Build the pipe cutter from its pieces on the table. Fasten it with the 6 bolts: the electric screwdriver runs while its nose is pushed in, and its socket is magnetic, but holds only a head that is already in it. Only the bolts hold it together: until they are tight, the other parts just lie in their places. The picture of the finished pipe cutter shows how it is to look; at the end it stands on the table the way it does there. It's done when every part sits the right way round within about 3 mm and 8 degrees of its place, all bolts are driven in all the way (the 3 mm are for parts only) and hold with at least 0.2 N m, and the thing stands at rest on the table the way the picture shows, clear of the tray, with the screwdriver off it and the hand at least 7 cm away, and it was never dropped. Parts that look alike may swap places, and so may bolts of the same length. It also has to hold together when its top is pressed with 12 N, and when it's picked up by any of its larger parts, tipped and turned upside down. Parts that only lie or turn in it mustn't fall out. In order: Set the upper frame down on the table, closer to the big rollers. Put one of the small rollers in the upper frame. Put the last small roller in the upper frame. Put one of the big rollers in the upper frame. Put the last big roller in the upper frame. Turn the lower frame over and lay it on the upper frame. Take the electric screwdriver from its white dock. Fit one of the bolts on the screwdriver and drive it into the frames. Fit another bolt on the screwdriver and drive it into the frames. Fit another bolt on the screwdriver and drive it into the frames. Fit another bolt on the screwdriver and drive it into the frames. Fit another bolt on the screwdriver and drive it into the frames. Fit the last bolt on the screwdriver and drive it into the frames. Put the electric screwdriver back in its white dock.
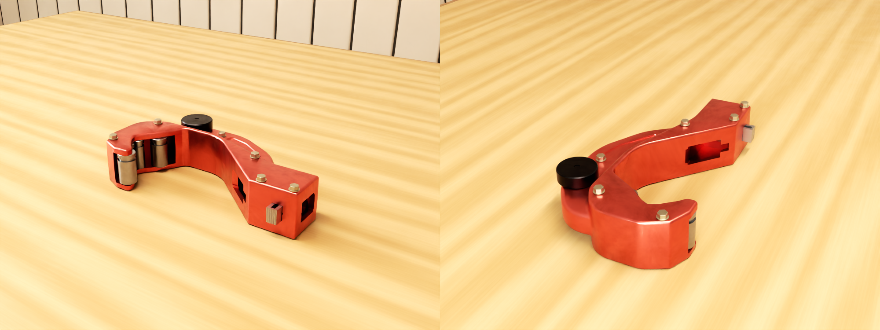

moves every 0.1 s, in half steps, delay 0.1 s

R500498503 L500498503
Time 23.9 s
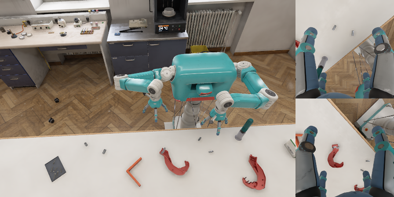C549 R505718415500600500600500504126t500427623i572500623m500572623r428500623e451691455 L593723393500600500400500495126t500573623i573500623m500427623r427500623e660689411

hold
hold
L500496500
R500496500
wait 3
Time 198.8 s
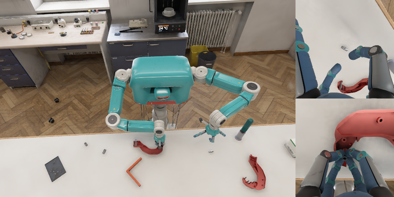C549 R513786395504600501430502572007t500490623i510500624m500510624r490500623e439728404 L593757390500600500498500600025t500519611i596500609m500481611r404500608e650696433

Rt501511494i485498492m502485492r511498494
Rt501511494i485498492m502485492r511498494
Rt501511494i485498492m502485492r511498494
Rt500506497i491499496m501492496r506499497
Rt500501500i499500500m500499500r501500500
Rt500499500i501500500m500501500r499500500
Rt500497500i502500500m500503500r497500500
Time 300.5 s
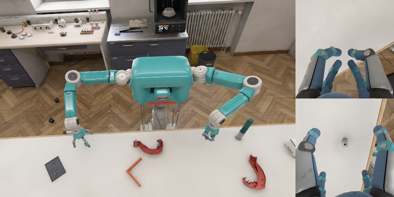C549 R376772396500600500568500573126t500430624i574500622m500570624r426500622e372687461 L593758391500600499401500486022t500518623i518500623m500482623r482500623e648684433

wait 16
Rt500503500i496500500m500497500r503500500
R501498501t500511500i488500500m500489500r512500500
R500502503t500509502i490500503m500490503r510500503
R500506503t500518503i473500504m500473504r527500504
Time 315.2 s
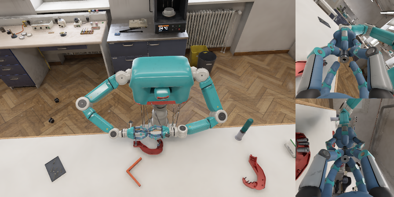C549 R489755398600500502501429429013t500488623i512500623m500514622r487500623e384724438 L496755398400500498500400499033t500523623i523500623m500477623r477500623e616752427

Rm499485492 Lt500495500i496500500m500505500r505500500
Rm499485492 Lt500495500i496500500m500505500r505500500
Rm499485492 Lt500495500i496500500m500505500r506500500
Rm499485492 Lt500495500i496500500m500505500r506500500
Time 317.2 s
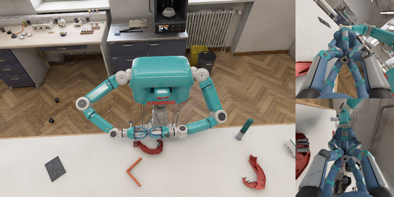C549 R489755398600500502501429429013t500488623i512500623m500514623r487500623e384724437 L496755398400500498500400499012t500514623i514500622m500488623r488500623e615752427

Rm499485492 Li485501492r518501490
Rt500508496i487500493m499488494r515500492 Li485501492r518501491
Rt500503499i495500498m500496498r505500498 Li485501492r518501491
Rt500499500i501500500m500501500r499500500 Li485501492r518501490
Rt500498500i502500500m500502500r498500500 Li485501492m499516491r518501490
Rt500497500i503500500m500503500r497500500 Li485501492m499516491r518501490
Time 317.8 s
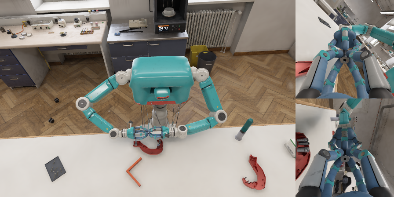C549 R489755398600500502501429429015t500488623i513500624m500516623r485500624e384724438 L496755398400500498500400499012t500514623i514500622m500488623r488500624e616752427

Rt500496500i504500500m500504500r497500500 Li485501492m499516491r518501490
Rt500492500i509500500m500508500r493500499 Li485501492m499516491r518501490
Ri507500500m500505500 Li485501492m499516491r518501490
Rm500502500r496500500 Li485501492m499516491r518501490
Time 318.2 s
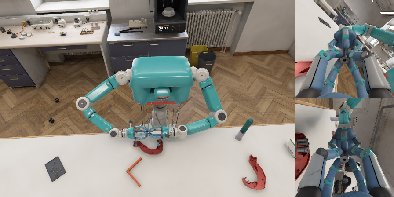C549 R489755398600500502501429429024t500483623i517500624m500520623r481500624e384724438 L496755398400500498500400499012t500514623i514500622m500488623r488500624e616752427

Li485501492m499516491r518501490
R499496501 Li485501492m499516491r518501490
R493496502 Li485501492m499516491r518501490
R487496502 Li485501492m499516491r518501490
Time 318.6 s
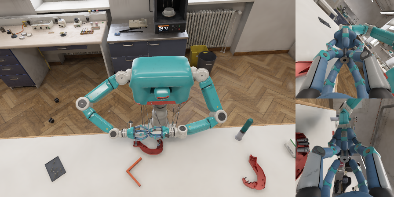C549 R488755398600500502501429429031t500478623i522500624m500522623r477500624e384724438 L496755398400500498500400499012t500514623i514500622m500488623r488500624e616752427

R482498502 Li485501492m499516491r518501490
R477498501 Li485502492m499516491r518502490
R467496500 Li485502492m499516491r518502490
R460496502 Li485502492m499516491r518502490
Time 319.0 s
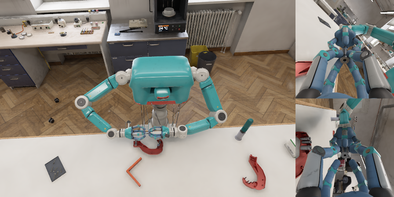C549 R484755398600500502501429429031t500478623i522500624m500522623r477500624e382723439 L496755398400500498500400499012t500514623i514500622m500488623r488500624e615752427

R466498502 Li485502492m499516491r518502490
R476498500 Li485502492m499516491r518502490
R486496501 Li485502492m499516491r518502490
Li485502492m499516491r518502490
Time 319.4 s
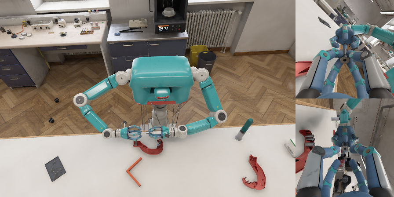C549 R477755398600500502501429429031t500478623i522500624m500522623r477500624e380720442 L496755398400500498500400499012t500514623i514500622m500488623r488500624e615752427

Li485502492m499516491r518502489
Li485502492m499516491r518502489
Li485502492m499516491r518502490
Li485502492m499516491r518502490
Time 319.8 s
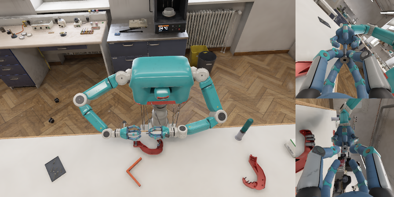C549 R477755398600500502501429429031t500478623i522500624m500522623r477500624e379720443 L496755398400500498500400499012t500514623i514500622m500488623r488500624e615752427

Li485502492m499516491r518502490
Li485502492m499516491r518502490
Li485502492m499516491r518502490
Li485502492m499516491r518502490
Li485502492m499516491r518502490
Li485502492m499516491r518502490
Li485502492m499516491r518502490
R499496501 L501496501i485502492m499516491r518502490
R489494501 L514496502i485502492m499516491r518502490
R475488501500500503500 L526498504499500499500i485502492m499516491r518502490
R460478502498500520500 L524502506490500491500i485502492m499516491r518502489
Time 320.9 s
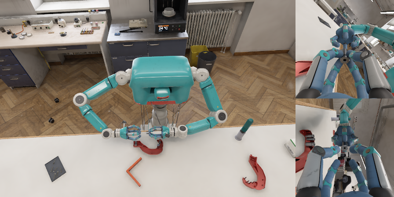C549 R476755398600500502501429429031t500478623i522500624m500522623r477500624e379719443 L497755398400500498500400499012t500514623i514500622m500488623r488500624e616752428

R449466502499500540500 L517504505478502480500i485502492m499516491r518502489
R439454501500500551500 L513504504466504469500i485503492m499516492r518503490
R432448500500500557500 L509504505460508461500i485503492m499516491r518503490
R431448502500500557500 L507504504458510460500i485503492m499516491r518503490
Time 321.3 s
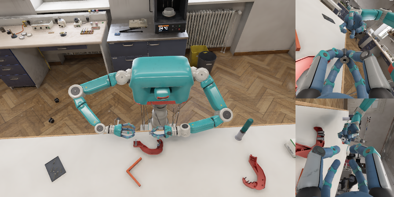C549 R465749398597525502519432430031t500478623i522500624m500522623r477500624e375701448 L501757399401513499486402515012t500514623i514500622m500488623r488500624e622741421

R434450502500500554500 L507504504460512461500i485503492m499516491r518503490
R435450503500498554500 L507504507461516459500i485503492m499515491r518503489
R431448505499498558500 L509506505460520458500i485503492m499515491r518503489
R429448503499500561500 L509508505460524455500i485503492m499515491r518503489
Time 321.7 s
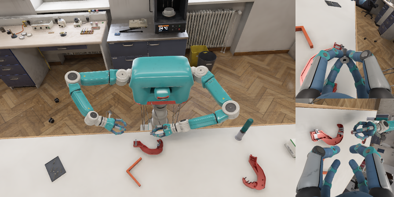C549 R450740398579562502545445430031t500478623i522500624m500522623r477500624e374683456 L503759400409541499463419545012t500514623i514500622m500488623r488500624e615703405

R431446499499500561500 L507508504461526454500i485503492m499515492r518503490
R431446499500500559500 L507506504462530455500t500487493i485503492m499515492r517503490
R429448498500500559500 L506506505467532456500i485503492m499515492r517503490
R443460500498500550500 L504506504474528463500i485503492m499515492r517503490
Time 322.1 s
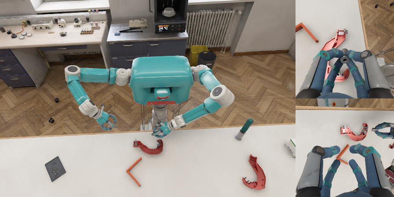C549 R434729398544590501565469430031t500478623i522500624m500522623r477500624e374676460 L505763400427568499453451573012t500513623i514500622m500488623r488500623e591671404

R463472502499500534500e505486491 L503504503482522473500i485503492m499515492r518503490
R475480501501500525500e507478493 L503502503488520478500i485503492m499515492r518503490
R476482503501500523500e511470497 L500500503489518479500i485503492m499515492r518503490
R476482503500500521500e513466501 L500502503488522478500i485503492m499515492r518503490
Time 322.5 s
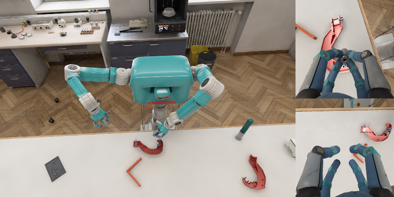C549 R423723398516599501571489430031t500478623i522500624m500522623r477500624e376673459 L506765401444583500459473587012t500513623i514500622m500488623r488500623e578661408

R476480503500500521500e513466501 L500504506484532470500i485503492m499514493r518503490e454486515
R480482504501500517500e513470501 L502508507483540460500i485503492m499514493r518503490
R487490502500500508500 L502508507485542457500i485503492m499515492r518503490
R496494502 L500508506488544457500i485503492m499515492r518503490
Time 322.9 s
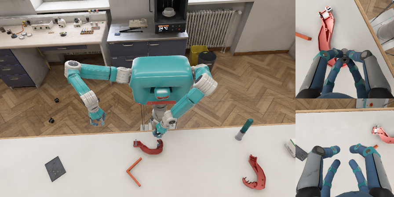C549 R418720398501600501572500430031t500478623i522500624m500522623r477500624e378666459 L507767401465594500477491597012t500513623i514500622m500488623r488500624e568659412

L502510504492546458500i485503492m499515492r518503490e470534492
L502512504495540463500i485503492m499515492r518503490e484546482
L504516504497524476500i485503492m499515492r518503490
L506522505499512489500i485503492m499514492r518503489e492530490
